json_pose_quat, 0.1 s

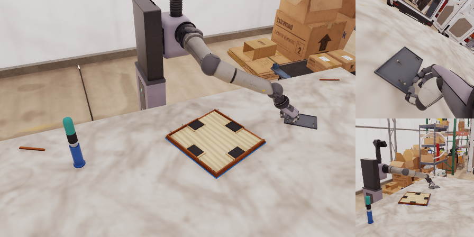R 384 -602 20, 12 24 -96, 72 -69 -8, 4, tips 15 27 90, 15 51 92, 5 37 62, -8 34 55. Base. Camera -491 -1497 914, 27 74 -61, 94 -35 0
{"arm": {"position": [0.384, -0.602, 0.020], "rotation": [0.087, -0.914, -0.384, -0.102], "gripper": 0.004, "thumb": [0.015, 0.027, 0.090], "index": [0.015, 0.051, 0.092], "middle": [0.005, 0.037, 0.062], "ring": [-0.008, 0.034, 0.055]}, "base": [0.000, 0.000, 0.000]}

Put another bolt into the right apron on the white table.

{"arm": {"position": [0.399, -0.589, 0.006], "rotation": [0.092, -0.909, -0.395, -0.097], "gripper": 0.005, "thumb": [0.015, 0.027, 0.091], "index": [0.016, 0.052, 0.092]}}
